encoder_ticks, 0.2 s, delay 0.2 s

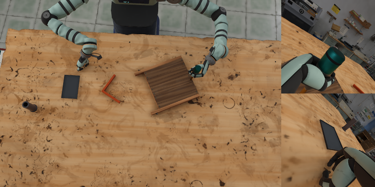R joints 74 74 -55 123 93 -127 153, 545 -291 -2, 0 0 -100, 69 -73 0, 6, tips 15 27 90, 15 55 91, 5 36 62. L joints 29 74 9 95 -71 53 -151, 605 338 167, 13 -98 -18, -97 -16 16, 0, tips 12 -35 102, 20 -42 103, 4 -37 100. Torso joints 84. Base. Camera 1075 80 1466, -25 -1 -97, -5 100 1
2888,2894,1427,3449,3105,603,3794,6,15,27,90,15,55,91,5,36,62,2381,2888,2149,3131,1244,2649,326,0,12,-35,102,20,-42,103,4,-37,100,84,0,0,2048

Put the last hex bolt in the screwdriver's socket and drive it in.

2896,2909,1452,3452,3112,620,3733,6,15,26,91,15,54,92,5,36,62,2378,2882,2149,3129,1245,2650,322,0,7,-52,94,17,-35,100,3,-26,91,84,0,0,2048
